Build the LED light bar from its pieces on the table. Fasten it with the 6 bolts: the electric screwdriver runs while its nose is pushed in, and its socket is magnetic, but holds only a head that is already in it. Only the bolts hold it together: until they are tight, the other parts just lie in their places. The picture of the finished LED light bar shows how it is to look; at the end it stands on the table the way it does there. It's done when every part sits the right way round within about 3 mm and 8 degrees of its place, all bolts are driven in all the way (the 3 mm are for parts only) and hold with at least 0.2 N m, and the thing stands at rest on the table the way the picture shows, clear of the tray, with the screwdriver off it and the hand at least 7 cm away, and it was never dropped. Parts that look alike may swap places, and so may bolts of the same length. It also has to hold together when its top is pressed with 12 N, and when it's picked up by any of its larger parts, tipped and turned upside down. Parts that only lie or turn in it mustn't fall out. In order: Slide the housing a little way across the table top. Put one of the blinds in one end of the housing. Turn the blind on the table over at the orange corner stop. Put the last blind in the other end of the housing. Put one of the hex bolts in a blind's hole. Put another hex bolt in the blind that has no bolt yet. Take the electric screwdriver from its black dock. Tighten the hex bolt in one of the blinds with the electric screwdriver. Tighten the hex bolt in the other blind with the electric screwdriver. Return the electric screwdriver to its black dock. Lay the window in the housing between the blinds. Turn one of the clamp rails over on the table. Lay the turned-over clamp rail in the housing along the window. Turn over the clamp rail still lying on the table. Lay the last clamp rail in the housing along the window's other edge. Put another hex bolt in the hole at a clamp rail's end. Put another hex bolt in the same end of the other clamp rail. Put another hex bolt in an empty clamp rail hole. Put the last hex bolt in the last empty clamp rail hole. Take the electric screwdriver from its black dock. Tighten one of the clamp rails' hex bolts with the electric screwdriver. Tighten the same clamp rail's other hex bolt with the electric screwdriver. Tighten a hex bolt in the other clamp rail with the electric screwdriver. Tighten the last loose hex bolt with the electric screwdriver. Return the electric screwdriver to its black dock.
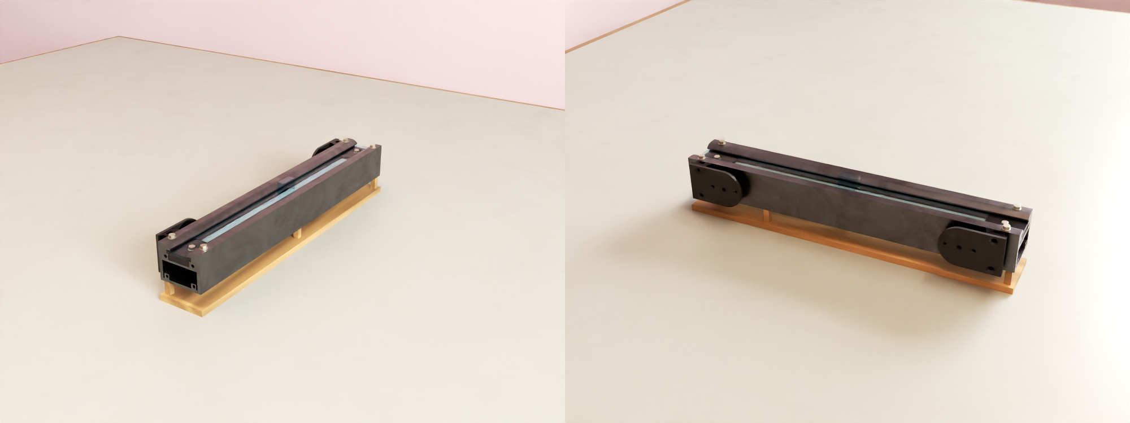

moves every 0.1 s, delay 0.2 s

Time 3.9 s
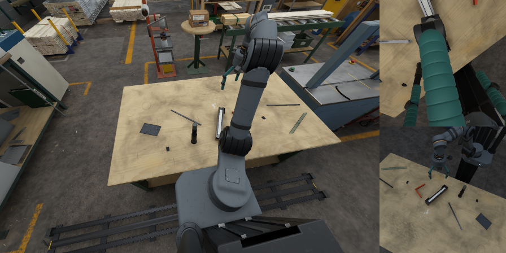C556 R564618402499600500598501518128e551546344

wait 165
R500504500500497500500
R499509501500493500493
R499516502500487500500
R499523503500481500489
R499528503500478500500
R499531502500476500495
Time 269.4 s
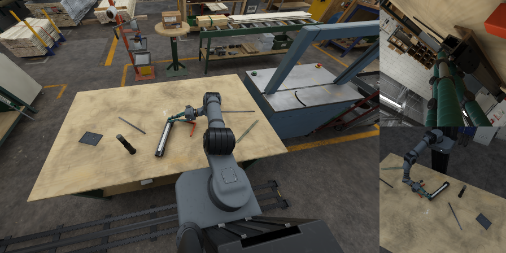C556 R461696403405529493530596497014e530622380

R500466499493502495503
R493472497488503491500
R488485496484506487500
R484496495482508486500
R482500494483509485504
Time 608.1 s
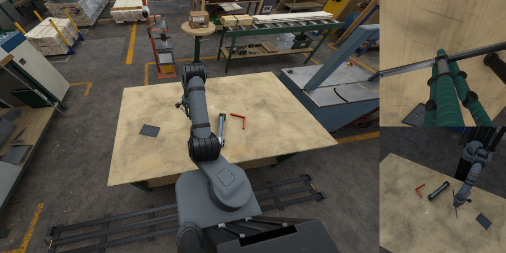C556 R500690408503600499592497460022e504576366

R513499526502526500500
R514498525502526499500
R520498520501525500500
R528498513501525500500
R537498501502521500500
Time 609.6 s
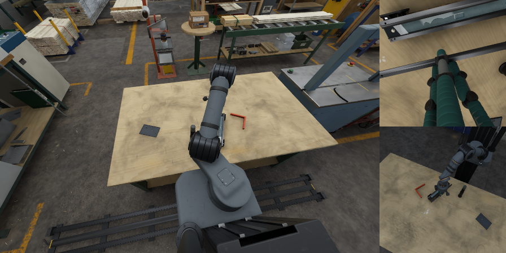C556 R549689403503600501533500406022e533573363

R505523496
R501514499
hold
hold
hold
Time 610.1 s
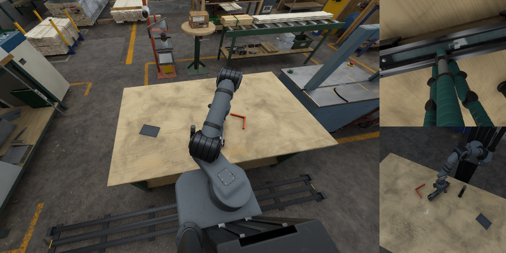C556 R556700397504600500533499406022e540579364

hold
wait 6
R500500500499501500500
hold
R500500500500500500500
hold
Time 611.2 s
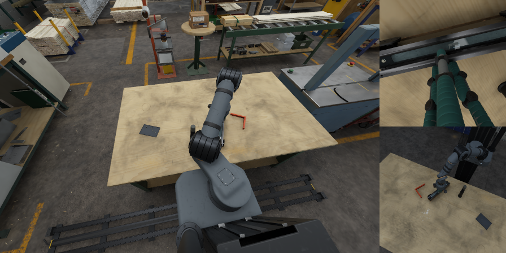C556 R556700397504600500532498405022e540579364

hold
hold
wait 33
R500501500
R500502500
R500503500499500501500
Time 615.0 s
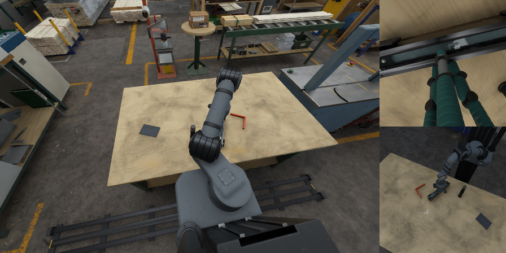C556 R556700397504600500532498405022e540579364

R501503499
R501503499
R501502500500501500500
R500502500
R500502500
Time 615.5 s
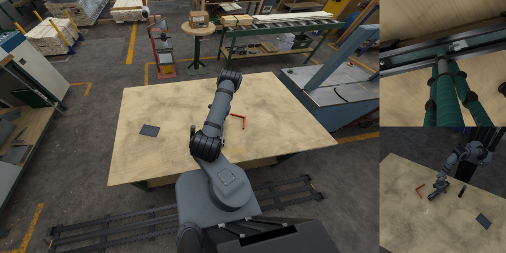C556 R556701397503600499532498405022e540580365

hold
R501500500
hold
R501500500
hold
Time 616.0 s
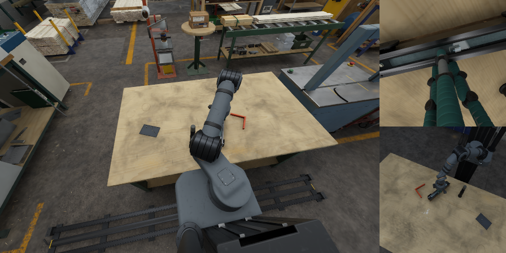C556 R557702397503600499532498405022e541581365

R501501500
hold
hold
R500501499
hold
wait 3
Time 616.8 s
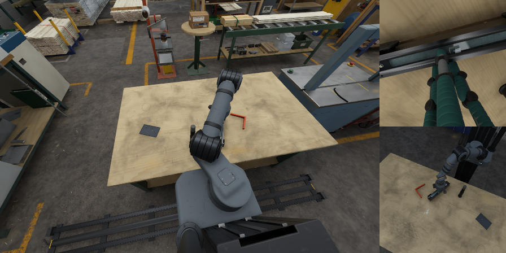C556 R557703397503600499532498405022e541581365

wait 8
R501501500500500500514
R501501500500500500506
hold
R500500501
hold
hold
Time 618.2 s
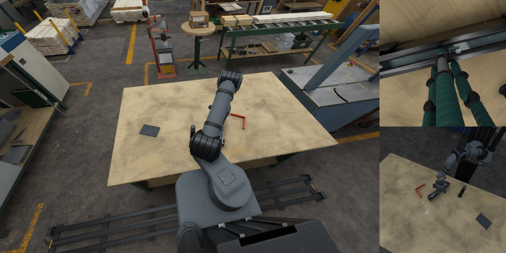C556 R557703396503600499532498405028e541581365

hold
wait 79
R500496500
R501490499
R500481499
R499474499
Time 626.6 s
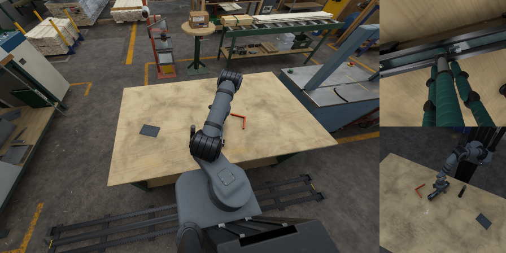C556 R557702397503600499532498405028e541581365

R492469501500495500500
R482469502499488500500
R471479502499482500500
R465492501499477501500
R461499502499474501500
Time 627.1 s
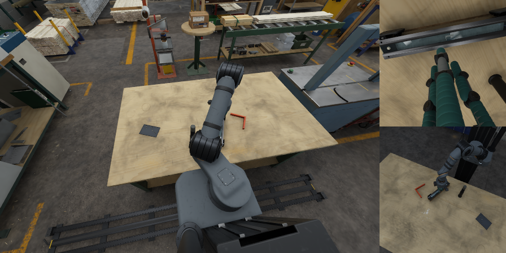C556 R553688397503600499540498408028e536570361

R461500503499474501505
R461500503499474501500
R461500502499474501500
R461500501499474500496
R462500501499474500500
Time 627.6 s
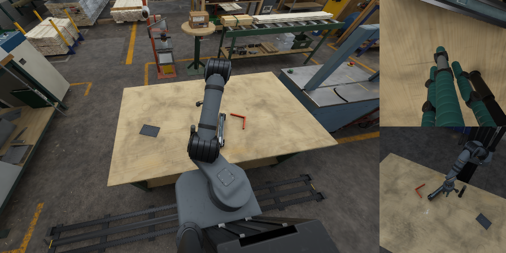C556 R533686398502600499577498437033e524567360

R462500502499475501500
R462500503500475501500
R461501503500474501500
R460501503500474501503
R461500503500474501500
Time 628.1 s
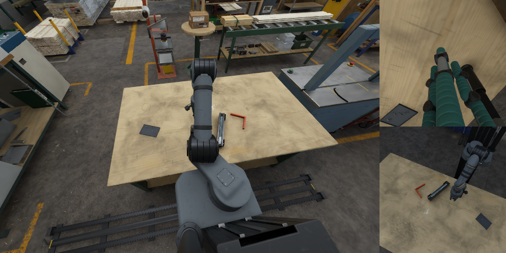C556 R512686399502600499598498481029e510567360

R463499503499474501500
R463499503499474501500
R461500502500474501500
R460500501500475501500
R460499501500475501500
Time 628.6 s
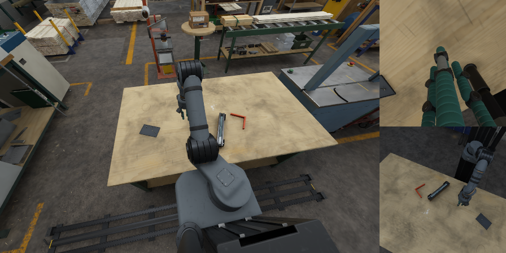C556 R491686400502600499595499531032e498570361

R461499502500474501500
R461501502500474501505
R463501502500475501500
R465500502500476501500
R473500502500482501497
